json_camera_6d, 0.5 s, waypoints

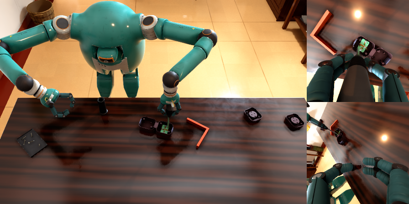R -394 37 1235, 68 51 53, -61 80 2, 20, tips 0 -19 129, 12 18 131, -12 18 130. L 79 53 1290, 2 64 77, -98 15 -10, 24, tips 0 22 145, 12 -18 145, -12 -20 146. Base. Camera 1935, 1 -64 -77
{"right": {"position": [-0.394, 0.037, 1.235], "rotation": [0.406, 0.335, -0.851, -0.606, 0.795, 0.024], "gripper": 0.020, "thumb": [0.000, -0.019, 0.129], "index": [0.012, 0.018, 0.131], "middle": [-0.012, 0.018, 0.130]}, "left": {"position": [0.079, 0.053, 1.290], "rotation": [0.175, 0.755, -0.632, -0.984, 0.147, -0.097], "gripper": 0.024, "thumb": [0.000, 0.022, 0.145], "index": [0.012, -0.018, 0.145], "middle": [-0.012, -0.020, 0.146]}, "base": [0.000, 0.000, 0.000]}

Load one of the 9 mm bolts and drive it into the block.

{"right": {"position": [-0.394, 0.037, 1.235], "rotation": [0.406, 0.335, -0.851, -0.606, 0.795, 0.024], "gripper": 0.020, "thumb": [0.000, -0.020, 0.130], "index": [0.012, 0.018, 0.130], "middle": [-0.012, 0.018, 0.130]}, "left": {"position": [0.081, 0.051, 1.288], "rotation": [0.175, 0.755, -0.631, -0.984, 0.147, -0.098], "gripper": 0.009, "thumb": [0.000, 0.004, 0.138], "index": [0.012, -0.005, 0.140], "middle": [-0.012, -0.005, 0.141]}, "base": [0.000, 0.000, 0.000]}
